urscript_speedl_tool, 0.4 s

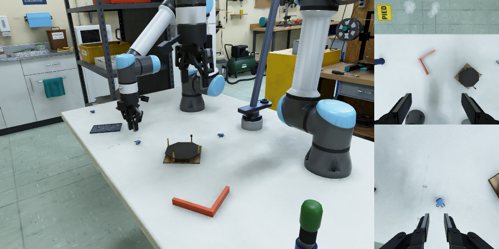R -256 445 1094, -1 100 0, 75 1 -66, 28. L 10 179 736, 0 100 0, -55 0 83, 85. Camera 1295, -2 38 92, 100 5 0

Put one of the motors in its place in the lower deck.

speedl(in_tool([0.037, 0.006, 0.055, 0.00, 0.00, -1.18]), a=5) # right
rq_move(171) # right
speedl(in_tool([0.000, 0.000, 0.000, 0.00, 0.00, 0.00]), a=5) # left
rq_move(0) # left
